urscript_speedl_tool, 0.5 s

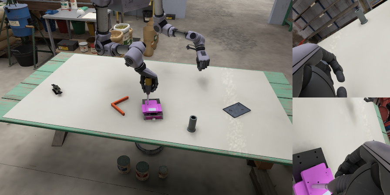R 20 663 1014, 2 95 -31, 83 16 54, 24, tips 15 25 124, 22 64 125, 5 64 125, -12 59 122, -31 59 109. L 389 706 1333, 3 99 -17, -17 17 97, 1, tips 16 -35 108, 22 -58 109, 5 -44 74, -11 -40 66, -27 -38 59. Base. Camera 827, 1 58 82, 100 -1 0

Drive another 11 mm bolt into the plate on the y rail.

speedl(in_tool([0.001, 0.001, 0.003, 0.00, 0.00, 0.00]), a=5) # right
rq_move(232) # right
set_thumb([0.000, 0.000, 0.000]) # right
set_index([0.000, 0.000, 0.000]) # right
set_middle([0.000, 0.000, 0.000]) # right
set_ring([0.000, 0.000, 0.000]) # right
set_little([0.000, 0.000, 0.000]) # right
speedl(in_tool([0.000, 0.000, 0.000, 0.00, 0.00, 0.00]), a=5) # left
rq_move(252) # left
set_thumb([0.000, 0.000, 0.000]) # left
set_index([0.000, 0.000, 0.000]) # left
set_middle([0.000, 0.000, 0.000]) # left
set_ring([0.000, 0.000, 0.000]) # left
set_little([0.000, 0.000, 0.000]) # left
set_base([0.000, 0.000, 0.000])
